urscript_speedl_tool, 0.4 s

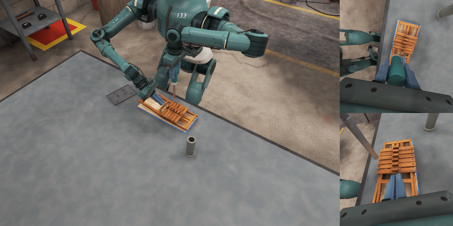R -44 881 821, 68 67 -30, -41 1 -91, 2. L 22 696 828, 1 100 0, -56 1 -83, 34. Base. Camera 1704, 0 76 65, 100 0 0

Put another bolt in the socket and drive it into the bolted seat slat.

speedl(in_tool([0.007, 0.122, -0.089, 0.01, 0.65, 0.00]), a=5) # right
rq_move(255) # right
speedl(in_tool([-0.021, 0.136, -0.058, 0.00, 0.00, 0.00]), a=5) # left
rq_move(255) # left
set_base([0.000, 0.000, 0.000])
